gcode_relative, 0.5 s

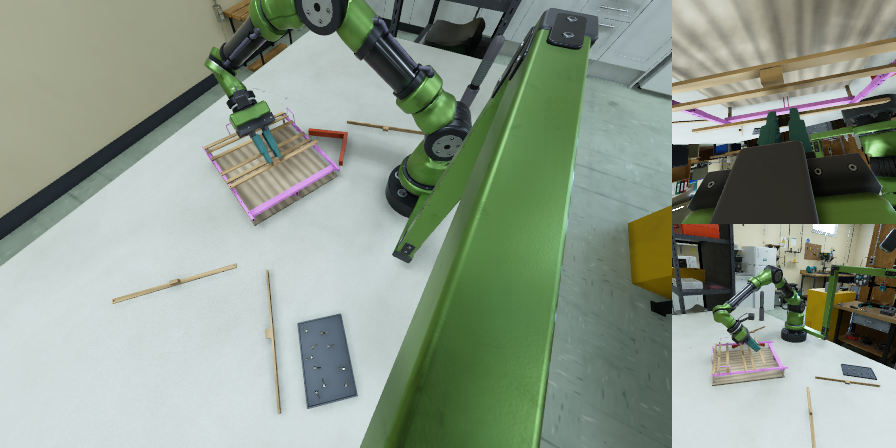R 376 139 87, -62 26 -74, -39 -92 0, 17. Camera 12 444 528, 23 -41 -88, -87 -49 0

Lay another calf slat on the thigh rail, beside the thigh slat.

G91 G1 X-0.3 Y0.2 Z-6.4 A0.0 B0.2 C0.0 S0.5
